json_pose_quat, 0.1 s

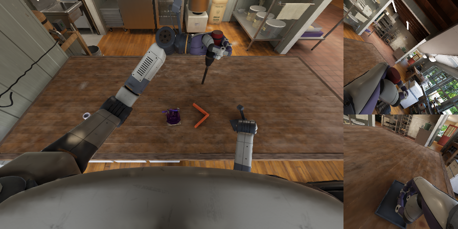R 446 -439 -2, 33 3 -94, 16 -99 3, 0, tips 18 38 106, 20 51 107, 6 45 63, -10 42 56, -22 42 51. L 482 -189 459, -75 -66 -1, -66 75 -1, 0, tips 16 -23 123, 20 -31 117, 7 -42 77, -10 -39 76, -22 -36 73. Base. Head 0 58. Camera 119 1 656, 53 0 -85, 0 -100 0
{"right": {"position": [0.446, -0.439, -0.002], "rotation": [0.001, -0.982, -0.084, -0.170], "gripper": 0.000, "thumb": [0.018, 0.038, 0.106], "index": [0.020, 0.051, 0.107], "middle": [0.006, 0.045, 0.063], "ring": [-0.010, 0.042, 0.056], "little": [-0.022, 0.042, 0.051]}, "left": {"position": [0.482, -0.189, 0.459], "rotation": [0.657, 0.249, -0.665, 0.253], "gripper": 0.000, "thumb": [0.016, -0.023, 0.123], "index": [0.020, -0.031, 0.117], "middle": [0.007, -0.042, 0.077], "ring": [-0.010, -0.039, 0.076], "little": [-0.022, -0.036, 0.073]}, "base": [0.000, 0.000, 0.000], "head": [0.002, 1.013]}

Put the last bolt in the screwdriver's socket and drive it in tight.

{"right": {"position": [0.446, -0.440, -0.002], "rotation": [0.000, -0.982, -0.084, -0.169], "thumb": [0.018, 0.042, 0.104], "index": [0.020, 0.047, 0.105], "ring": [-0.010, 0.043, 0.055], "little": [-0.021, 0.042, 0.051]}, "left": {"rotation": [0.654, 0.250, -0.668, 0.252], "thumb": [0.017, -0.033, 0.122], "index": [0.023, -0.022, 0.110], "middle": [0.007, -0.042, 0.073], "ring": [-0.010, -0.041, 0.066], "little": [-0.021, -0.039, 0.059]}, "head": [0.004, 1.013]}
